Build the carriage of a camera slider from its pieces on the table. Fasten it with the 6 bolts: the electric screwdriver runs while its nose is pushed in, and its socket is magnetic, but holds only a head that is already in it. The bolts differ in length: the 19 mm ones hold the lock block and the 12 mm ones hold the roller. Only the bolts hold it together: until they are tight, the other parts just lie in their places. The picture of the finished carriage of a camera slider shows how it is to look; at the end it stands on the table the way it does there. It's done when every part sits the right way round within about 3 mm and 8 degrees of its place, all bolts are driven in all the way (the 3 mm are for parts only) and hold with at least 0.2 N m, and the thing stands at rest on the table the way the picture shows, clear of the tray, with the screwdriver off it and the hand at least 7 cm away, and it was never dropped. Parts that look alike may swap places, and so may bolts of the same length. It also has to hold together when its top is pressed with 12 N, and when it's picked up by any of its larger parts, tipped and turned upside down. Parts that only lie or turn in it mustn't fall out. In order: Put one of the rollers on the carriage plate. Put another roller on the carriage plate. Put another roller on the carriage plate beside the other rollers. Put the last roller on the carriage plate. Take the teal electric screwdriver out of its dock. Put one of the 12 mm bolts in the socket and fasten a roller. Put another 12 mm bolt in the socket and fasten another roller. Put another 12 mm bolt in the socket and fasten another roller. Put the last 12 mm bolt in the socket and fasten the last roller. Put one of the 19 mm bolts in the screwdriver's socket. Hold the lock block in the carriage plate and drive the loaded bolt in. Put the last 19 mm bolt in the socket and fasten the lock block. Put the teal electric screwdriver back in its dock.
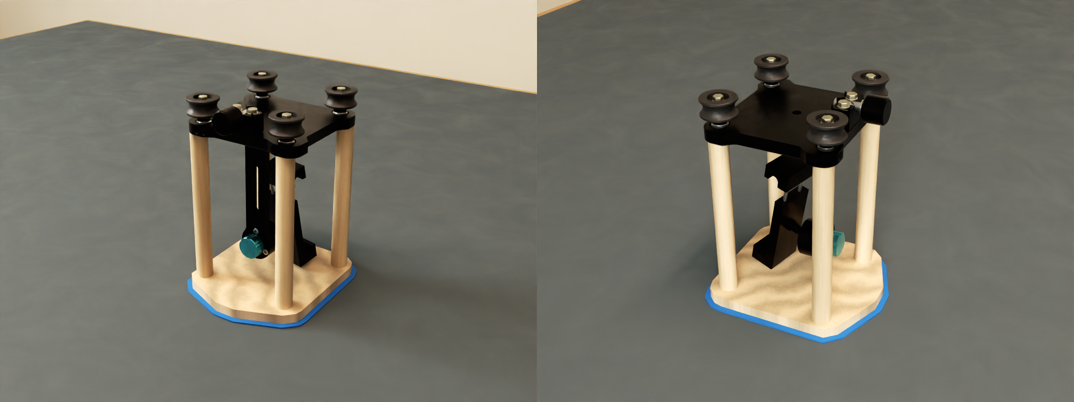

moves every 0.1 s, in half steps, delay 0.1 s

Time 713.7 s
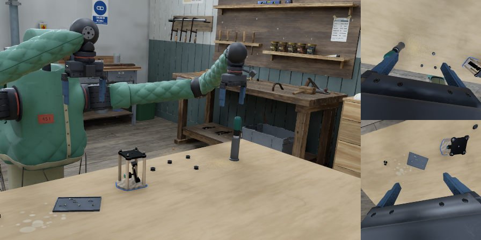C514 R425559536499600500576501565110e322558488 L556573629498600498422497437110e526571739

R496498501 L497496500
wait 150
R497498500 L496498501
Le502494496
hold
R497498502e503496498 Le502484499
Le502482499
Le502478499
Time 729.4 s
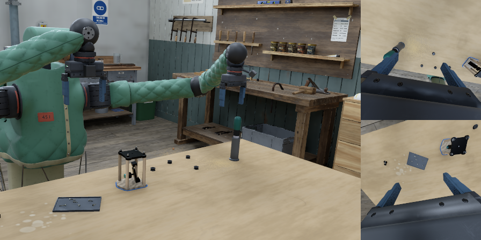C514 R425559536499600500576501565110e322557488 L556573629498600498422497437110e525569741

Le501478502
R497500500 L498498501e501476502
Le501472502
Le501472502
Le500472500
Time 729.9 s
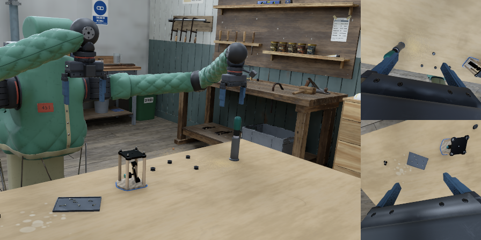C514 R425559536499600500576501565110e320552487 L556573629498600498422497437110e525561744

Re503492498 Le500470500
Re500488497 Le502470499
Re500484497 Le502466499
Re500486497 Le502468499
Le502470499
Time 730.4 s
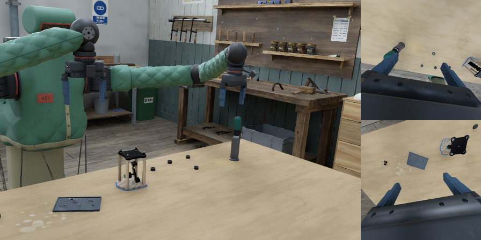C514 R425559536499600500576501565110e318547486 L556573629498600498422497437110e524553746

Le502472496
L497494500e504474495
R497496500 Le502478493
Le502480493
hold
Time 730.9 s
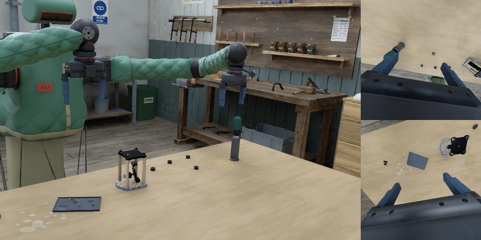C514 R425559536499600500576501565110e316542485 L556573629498600498422497437110e523545748

Re504492499 Le504488492
hold
R497494502 L496494501
hold
hold
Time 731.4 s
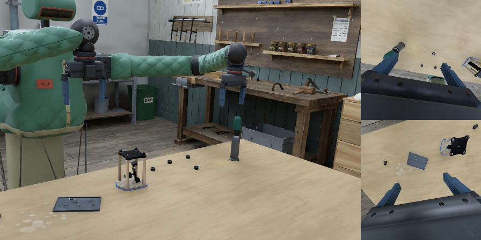C514 R425559536499600500576501565110e316541485 L556573629498600498422497437110e523542749

hold
hold
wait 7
L496496501500500500460
L493504500500500500460
L489514498500500500460
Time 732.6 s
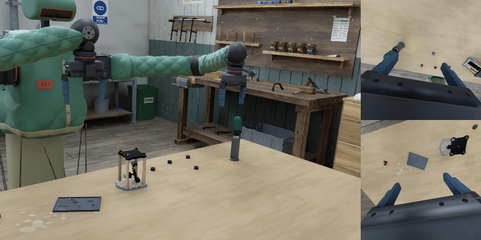C514 R425559536499600500576501565110e316541485 L556573629498600498422497437100e523542749

L476534495500500500460
L466552490499500498468
L457570489e502510496
L449582488500500500500
L443588487
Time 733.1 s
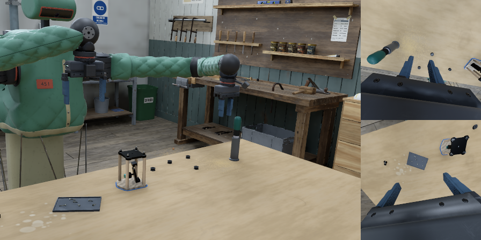C514 R425559536499600500576501565110e316541485 L548587627498600498422498437038e522544751

L441590487
L442586485
L443586487
L443586487
L446582487e509518476
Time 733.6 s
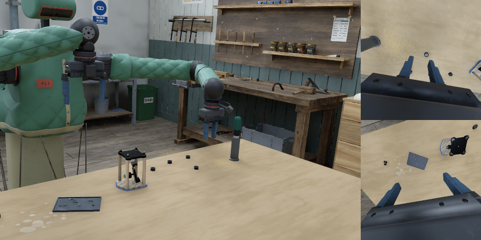C514 R425559536499600500576501565110e316540485 L533612623498600498422498437038e522549750

L458572491
L468560494
L480546497
L489530498
L496516501
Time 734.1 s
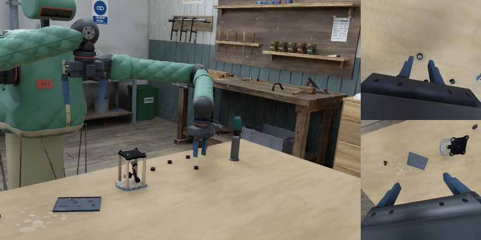C514 R425559536499600500576501565110e316540485 L525630621498600498422497437038e523554747

L498510501
hold
L497498500
hold
hold
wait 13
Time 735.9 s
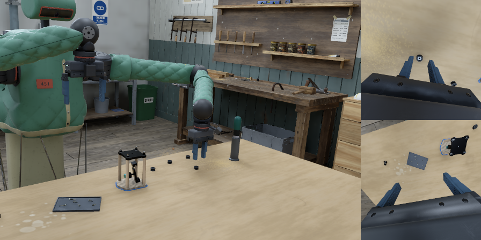C514 R425559536499600500576501565110e316540485 L525632621498600498422497437038e523555747

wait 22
L497502502
L496508505
L493516508
L490522510
L490528510
L490532510
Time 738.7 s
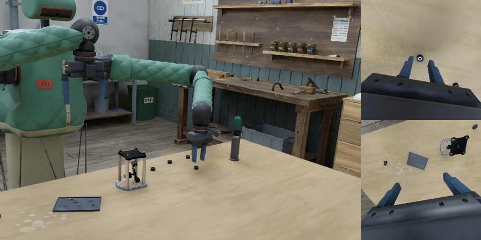C514 R425559536499600500576501565110e316540485 L524636623498600498422497437038e523555747

L493528508
L496520505
L498512501
L497504500
L497500500
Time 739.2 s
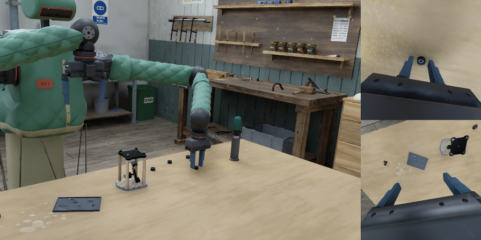C514 R425559536499600500576501565110e316540485 L523644624498600498422497437038e523557748

L497498500
hold
L497496500500500500462
hold
hold
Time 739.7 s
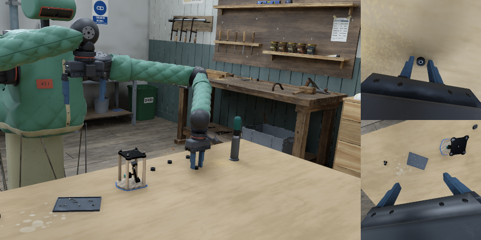C514 R425559536499600500576501565110e316540485 L523644624498600498422497437024e523557748

hold
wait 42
R497498500502500499460
R497498502504506495460e490492500 L498492501
R495500506507514490460e474480499 L498486501e505496489
R494498512515522484460 L497478500
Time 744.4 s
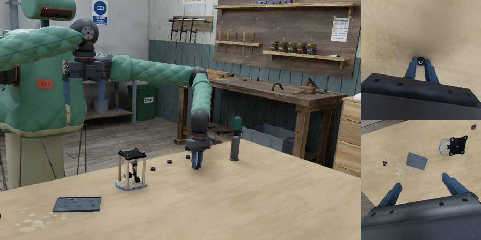C514 R425559536500600501577499564093e314539485 L523644624498600498422497437021e523558748

R496500515525532477462e458542496 L496470498
R494508519534542472500 L489466498498500501500e502498496
R495504521542548469500e433572500 L481456491496500505500
R495502524547548470500 L467450479491500512500e502490493
R496508525553548474500e425574510 L452450468486500518500
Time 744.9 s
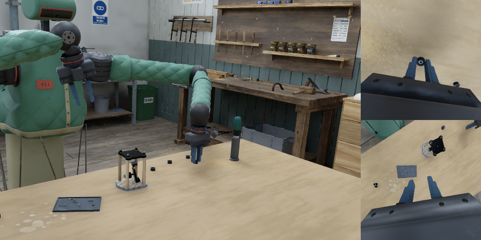C514 R425560541525594522589469532034e299548485 L521636623496600497422495437021e522556749

R497502527557546476500 L438442459481500521500
R497512527560542481500 L425450456479500525500
R499506526563538481500 L424444451477500527500
R499504526565534484500 L424442451477500529500
R498506524569530486500 L424440451477500529500
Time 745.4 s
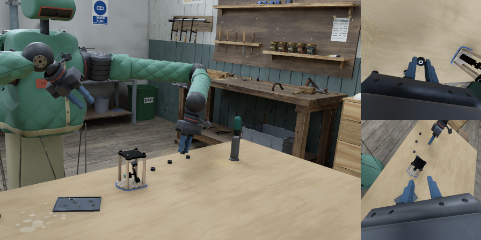C514 R425563548557567548582450473034e278566489 L505622612477595480426470440021e523554748

R496504525569526486500e444566529 L426440450477500527500
R495506524571522488500 L426442450476500528500
R495506524570516491500 L426444450476500528500
R497508522564510493500 L424444451477500529500e510506473
R499506518555506494500 L423444450479500528500
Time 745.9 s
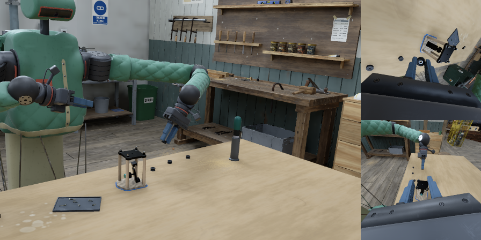C514 R424564554574528562568472432034e263583496 L487608600456582463436443449021e524555745

R499502516538502494500 L425446448477500527500
R498500511526502495500 L423446450476500528500
L426444450476500528500
R498498504504500499500 L426444450476500528500
L426442450476500528500e510526453
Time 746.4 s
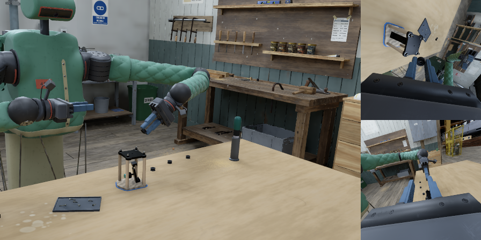C514 R424565557577500564564498423034e261597502 L465592585437556447456417465021e526558737

L424444451476500528500
L423442450477500527500
L426446453477498527500
L426444453476498528500e505554432
L428446456477500527500
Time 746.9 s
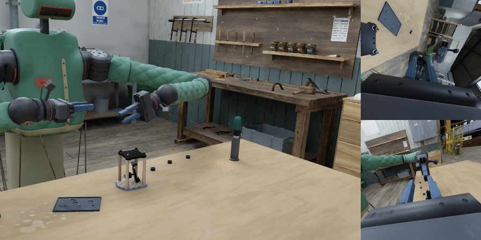C514 R424566558577500564564498423034e261597503 L445577571426527438479404484021e528567724

L433452460481500524500
L441456464483500520500
L459470475488500514500
L477480485492500509500
L489488495495500506500
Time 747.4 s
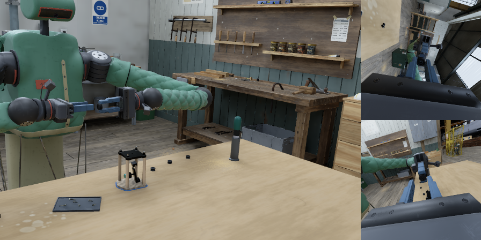C514 R424566557577500564564498423034e262597502 L430565561423501436498400500021e528581708

L496496501
hold
hold
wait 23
R500496503
R504496505
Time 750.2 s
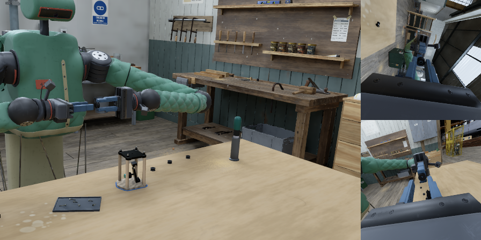C514 R424566557577500564564498423034e262597502 L429564560423498436501400502021e527584707

R508496507
R513496511
R517496513
R517498513
R513498511
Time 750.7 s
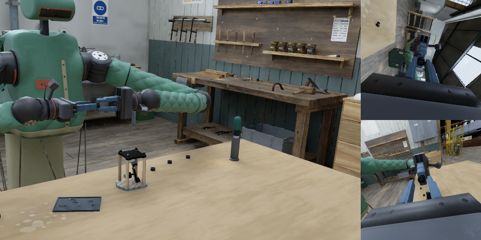C514 R427565559577500564564498423034e265597501 L429564560423498436501400502021e527584707

R509496508
hold
R501498502
R500498503500500500466
hold
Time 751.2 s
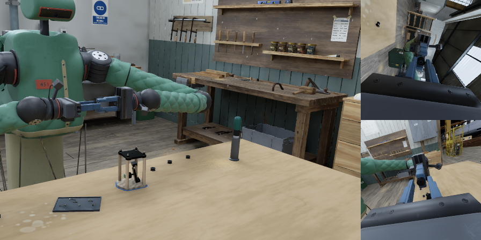C514 R429565561577500564564498423034e268597500 L429564560423498436501400502021e527584707

hold
hold
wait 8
L498496501500500500515
hold
R498498501
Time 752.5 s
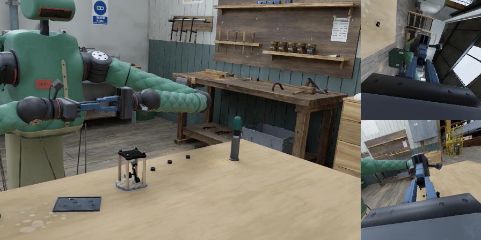C514 R430565561577500564564499423021e268597500 L429564560423498436501400502021e527584707

hold
L500498503
L505498506
L511498512
L519498519e497500522
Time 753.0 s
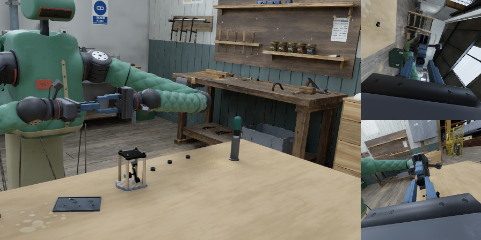C514 R430565561577500564564498423021e268597500 L430564560423498436501400502036e527584707

L520498520
L517498517
L514498512
hold
L500498503
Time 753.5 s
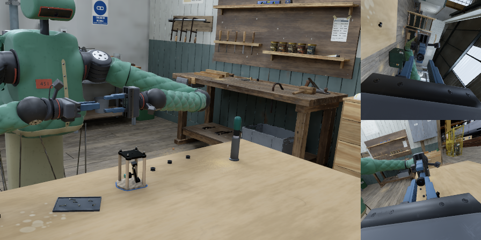C514 R430565561577500564564498423021e268597500 L435564564423498436501400502036e526584714

hold
hold
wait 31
R501500502496500501500
R505506504488500504500 L501498504
R513516508475498511500e528462477 L503498508
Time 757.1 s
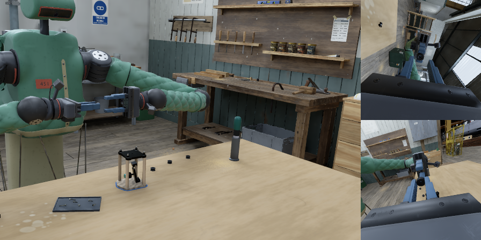C514 R430566561577501564564498423021e268597500 L434564564423498436501400502036e526584714

R523528511460496520500e546448468 L508496511
R531538515446494525500e572454467 L515500517502500496505
R537546517439492528500e595456467 L522506523505500494500
R539550519436488532500 L529518533509500488500
R540548518432482535500 L538530544516500481500
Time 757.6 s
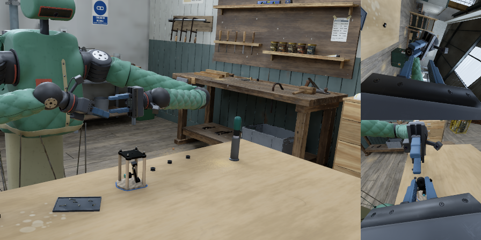C514 R438576564569544558571478433021e282585492 L439566569423502436498400500041e526581720

R539550516433478537500 L545544554521500475497
R539548516437476539500 L551554562525500469500
R540550518438472541500 L553558565528500464500
R541552519442470543500 L553558565528500464500
R540550518448470544500 L554558567528500464500
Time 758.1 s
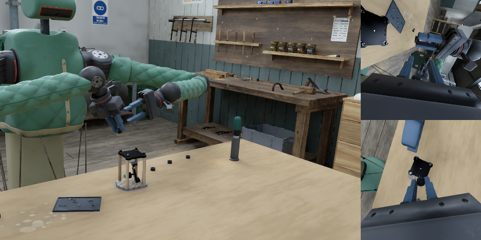C514 R448590567538587533589475463021e321565487 L451578582427531439475405481038e525565737

R533540515457472539500e646436534 L554556570530500466500
R522530513466478532500e614440533 L554554570531500465500e490468534
R512520509478484524500e580450528 L555554568530500463500
R505508504488490514500 L553552565530502463500
L552558564530502463500
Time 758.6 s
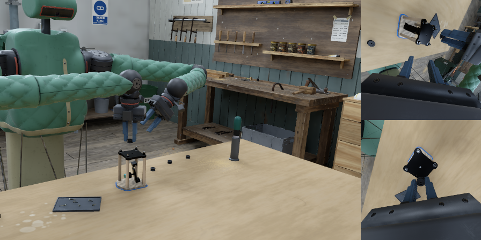C514 R457600571501600501600499492021e355547494 L468596603446570454445429456038e522554751

L553558562528500464500
L552556564530500466500
L553558568531500465500
L553554565530500466500
L552556564528500464500
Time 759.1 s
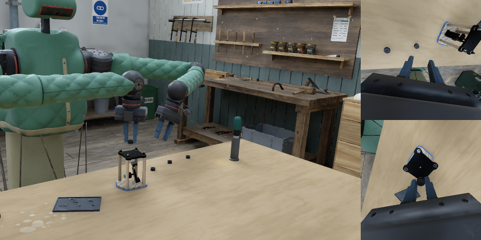C514 R458601571499600500600501493021e357546495 L482612619470592474429460442038e519552757

L547556557528502467500
L540552548524502472500
L530546535517500480500
L519540523512500486500
L507530510
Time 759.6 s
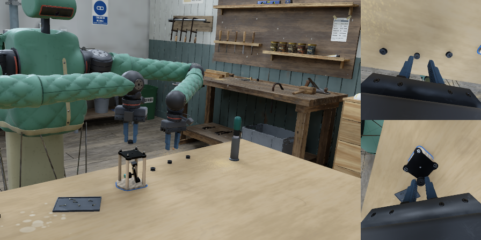C514 R458601571500600500600500493021e357546495 L495628634496600497422495437038e518554758

L499522506502500496500
L497512502
L497504500
hold
hold
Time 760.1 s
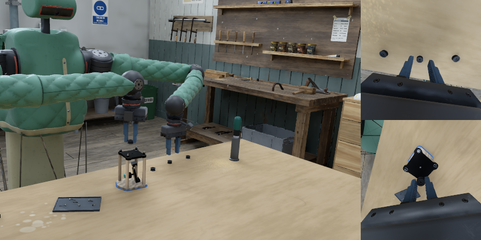C514 R458601571500600500600500493021e357546495 L496633635499600499422498437038e518555757

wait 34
R496502495
R493506488
R491512482
R493516480
R493518483
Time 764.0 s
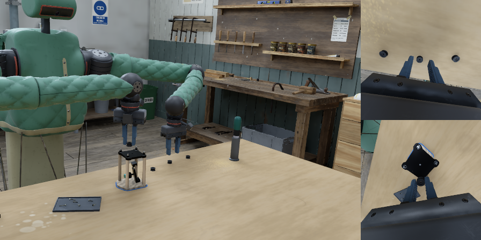C514 R457603568500600500600500493021e355547494 L496633635499600499422498437038e518555757

R495516486
R496514491
R495508496
R494504499
R497502500
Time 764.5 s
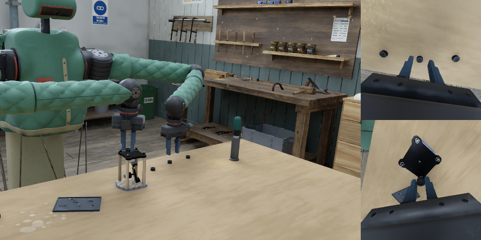C514 R456608565500600500600500493021e353550494 L496633635499600499422498437038e518555757

hold
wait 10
R496498501
R497502500
R497504500
R497502500
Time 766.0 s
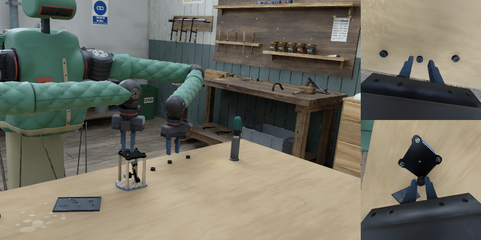C514 R456609565500600500600500493021e352550494 L496633635499600499422498437038e518555757

R497502500
R497504500
R497504500
R497502500
R497502500
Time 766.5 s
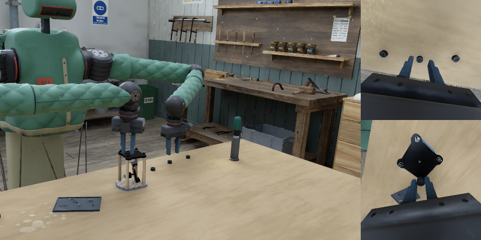C514 R456610565499600500600501493021e352551494 L496633635499600499422498437038e518555757

R497504500
R497506500
R497498500
hold
hold
hold
